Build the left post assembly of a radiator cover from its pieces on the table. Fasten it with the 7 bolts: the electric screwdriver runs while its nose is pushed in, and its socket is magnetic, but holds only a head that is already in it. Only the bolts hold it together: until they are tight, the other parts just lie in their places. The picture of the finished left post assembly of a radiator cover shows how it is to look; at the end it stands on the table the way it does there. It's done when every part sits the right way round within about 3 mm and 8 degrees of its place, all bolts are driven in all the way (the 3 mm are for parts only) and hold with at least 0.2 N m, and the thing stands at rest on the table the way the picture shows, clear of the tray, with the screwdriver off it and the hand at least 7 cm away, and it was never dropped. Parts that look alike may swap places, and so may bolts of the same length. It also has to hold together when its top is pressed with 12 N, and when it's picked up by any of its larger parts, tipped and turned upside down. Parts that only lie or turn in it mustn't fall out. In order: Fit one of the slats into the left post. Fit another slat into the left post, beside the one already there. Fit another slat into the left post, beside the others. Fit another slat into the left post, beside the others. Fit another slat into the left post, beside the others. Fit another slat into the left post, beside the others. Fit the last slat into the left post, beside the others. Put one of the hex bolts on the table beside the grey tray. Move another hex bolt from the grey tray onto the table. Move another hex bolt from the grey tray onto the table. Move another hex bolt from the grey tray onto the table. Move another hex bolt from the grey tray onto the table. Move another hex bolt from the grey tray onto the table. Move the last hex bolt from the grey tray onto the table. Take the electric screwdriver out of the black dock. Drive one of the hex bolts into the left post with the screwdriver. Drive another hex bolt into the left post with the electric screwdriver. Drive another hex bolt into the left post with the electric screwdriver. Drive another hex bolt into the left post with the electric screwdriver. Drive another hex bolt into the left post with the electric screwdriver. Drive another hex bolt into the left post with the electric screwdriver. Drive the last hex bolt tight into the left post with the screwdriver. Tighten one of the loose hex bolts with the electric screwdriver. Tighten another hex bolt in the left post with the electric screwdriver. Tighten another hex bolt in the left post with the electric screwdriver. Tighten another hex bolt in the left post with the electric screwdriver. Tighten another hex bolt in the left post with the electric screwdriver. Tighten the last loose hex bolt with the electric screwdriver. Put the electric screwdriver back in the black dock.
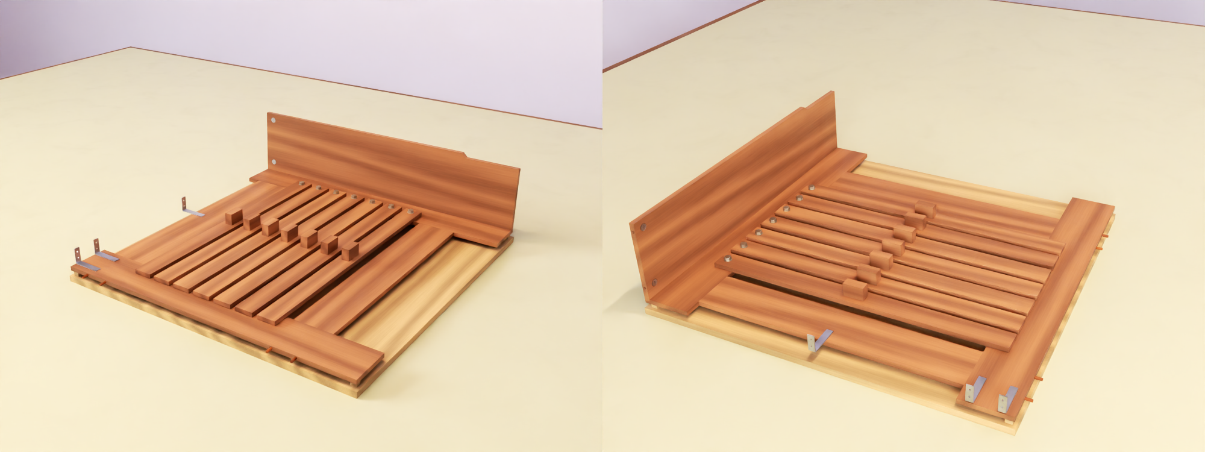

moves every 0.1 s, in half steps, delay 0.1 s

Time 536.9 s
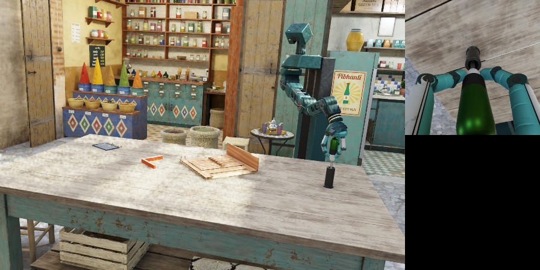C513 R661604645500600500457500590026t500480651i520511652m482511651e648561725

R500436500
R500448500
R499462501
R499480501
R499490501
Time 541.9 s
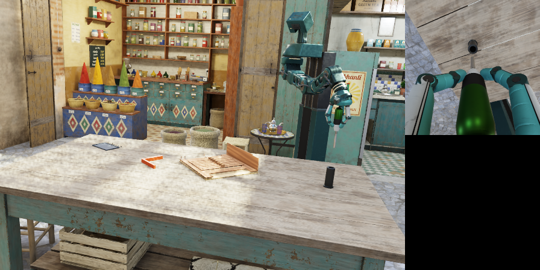C513 R661572645500600500457500590026t500480651i520511652m482511651e648536723

Ri465479473m535482474
Ri465479473m535482474
Ri465479473m535482474
Ri465479473m535482474
Ri465479473m535482474
Ri465479473m535482474
Ri465479473m535482474
Ri465479473m535482474
Ri465479473m535482474
Ri465479473m535482474
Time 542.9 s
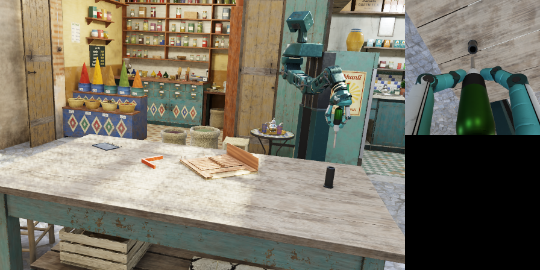C513 R661572645500600500456500590026t500480651i520511652m482511651e648536723

Ri465479473m535482474
Ri465479473m535482474
Ri465479473m535482474
R496498502500502500500i465479473m535482474 B500500494
R480498501500504500500t501527484i465479473m535482474 B500500481
R452498503500508500500t501527484i465479473m535482474 B501500464
R429496505500512500500t501527484i465479473m535482474 B501500449
R422496511500512500500t501527484i465479473m535482474 B501500438
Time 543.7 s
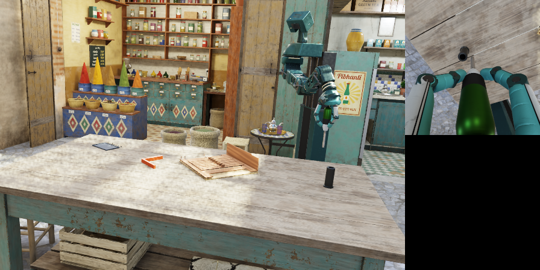C513 R637573647500600500470500596026t500480651i520511652m482511651e635538725

R432496514500510500500t501527484i465479473m535482474 B501500432
R454496515500508500500t501527484i465479473m535483474 B501500429
R475496511500506500500t501527484i465479473m535483474 B501500429
Rt501527484i465479473m535483474 B501500435
R510498498500498500500t501527484i465479473m535483474 B501500442
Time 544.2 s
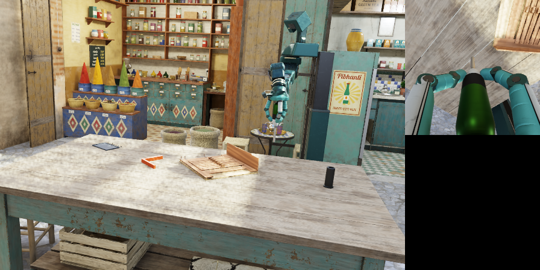C513 R585573663500600500502500600026t500480651i520511652m482511651e609540737

R527498487500496500500t501527484i465478473m535483474 B501500454
R544496477499492502500t501527484i465478473m535483474 B501500468
R558496468499488502500t501527484i465478473m535483474 B501500485
R566498465500488500500t501527484i465478473m535483474 B505500495
R556496470500490500500t501527484i465478473m535483474 B514500496
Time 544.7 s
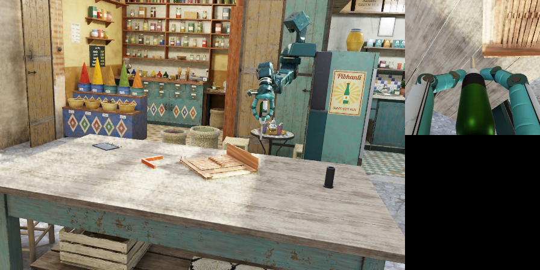C513 R581573665500600500505500600026t500480651i520511652m482511651e606538740

R527496485t501527484i465478473m535483474 B527500490
R491498504t501527484i465478473m535483474 B539499483
R466500518499504498500t501527484i465478473m535483474 B549499477
R464498519t501527484i465478473m535483474 B556499476
R481496512500504500500i465478473m535483475 B562498474
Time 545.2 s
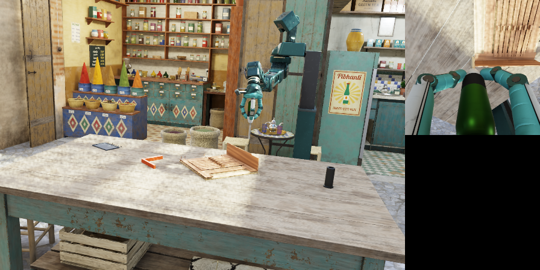C513 R558573673500600500508500600026t500480651i520511652m482511651e590537745

R492496506i465478473m535483475 B564498473
R495496505t501527485i465478473m535483475 B564498474
R499496504t501527485i465478473m535483475 B562498476
R502496500i465478473m535483475 B557498478
R510496498500498500500i465478473m535483475 B550498482
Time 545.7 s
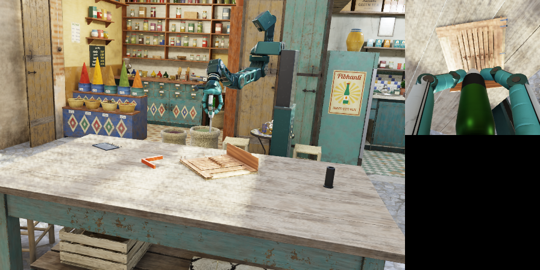C513 R507573695500600500519500598026t500480651i520511652m482511651e544538765

R519496492i465478473m535483475 B540499486
R526496487500496500500i465478473m535483475 B529499491
R528496485i465478473m535483475 B516499495
R526496485500496502500i465478473m535483475 B507499501
R530496481500494502500t501527485i465478473m535483475 B509499511
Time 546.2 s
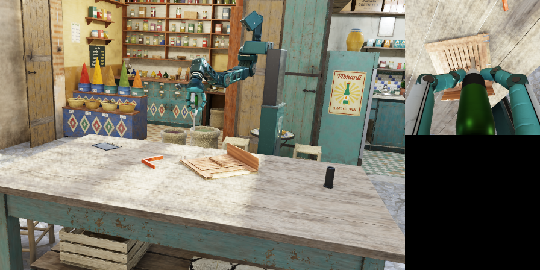C513 R494573702501600500520500598026t500480651i520511652m482511651e532537771

R539496474500492502500t501527485i465478473m535483475 B519500522
R541498472500492500500t501527485i465478473m535483475 B531500534
R540500475500490498500t501527485i465478473m535483475 B541501545
R540498480500490498500t501527485i465478473m535483475 B550502554
R545496480498490500500t501527484i465478472m535483475 B557503562
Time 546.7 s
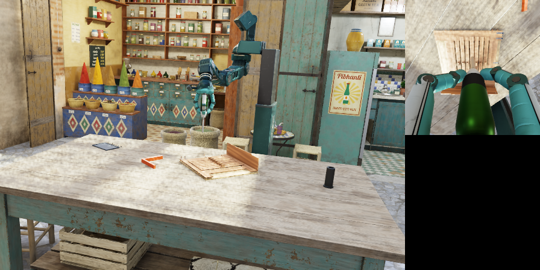C513 R509572690500600501498499600026t500480651i520511652m482511651e530534767

R541498483498492500500t501527484i465478472m535483475 B562503565
R532498488500494500500t501527484i465478472m535483475 B566504569
R518498496500496500500t501527485i465478473m535483475 B567504570
R512498498t501527484i465478472m535483475 B566504569
R502500501t501527484i465478472m535483475 B563504566
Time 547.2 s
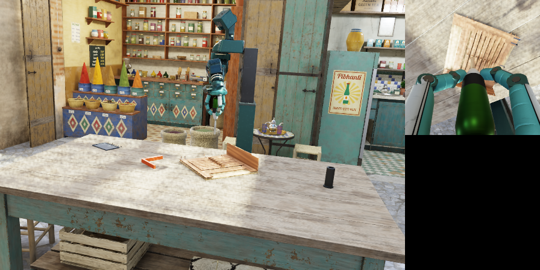C513 R521572683500600500471500596026t500480651i520511652m482511651e522534763

R498498499t501527484i465478472m535483475 B558504562
R487498499500502500500t501527484i465478472m535483475 B552503554
R472496499500506500500t501527484i465478472m535483475 B544502544
R458498500500508500500t501527484i465478472m535483475 B534502534
R453498499500508500500t501527484i465478472m535483475 B523501524
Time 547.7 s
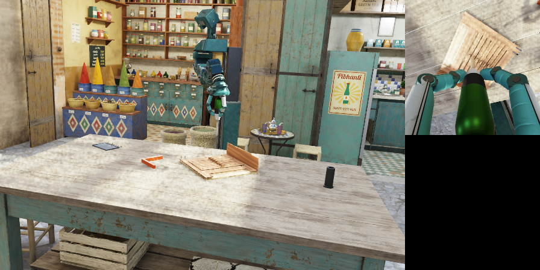C513 R522572679500600500455500589026t500480651i520511652m482511651e509534758

R453498498500510500500t501527484i465478472m535483475 B512501511
R449496499499510502500t501527484i465478472m535483475
R455496501499508502500t501527484i465478472m535483475
R469496503500506500500t501527484i465478472m535483475
R482496503t501527484i465478472m535483475
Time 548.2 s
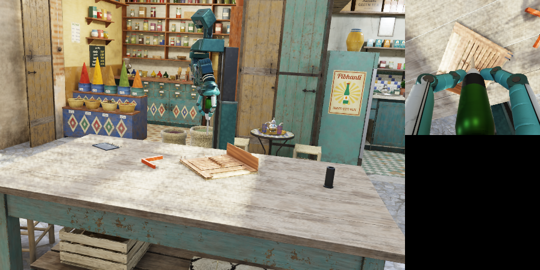C513 R510572678500600500459500591026t500480651i520511652m482511651e499536757

Rt501527484i465478472m535484475
Rt501527485i465478472m535484475
Rt501527485i465478472m534484475
Rt501527484i465478472m534484475
Rt501527484i465478472m534484475
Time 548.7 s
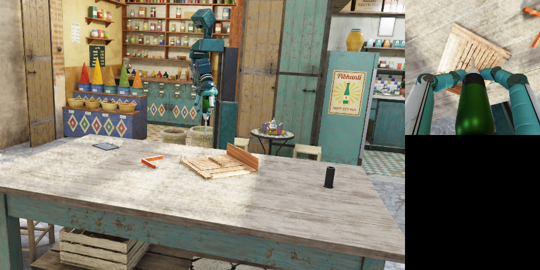C513 R509572678501600500460500591026t500480651i520511652m482511651e499536757

Rt501527485i464478472m534484476
Rt501527485i464478472m534484476 B500500500
Rt501527485i464478472m534484476
Rt501527485i464478472m534484476
Rt501527485i464478472m534484476 E503500
Rt501527485i464478472m534484476 E521500
Rt501527485i464478472m534484476 E551500
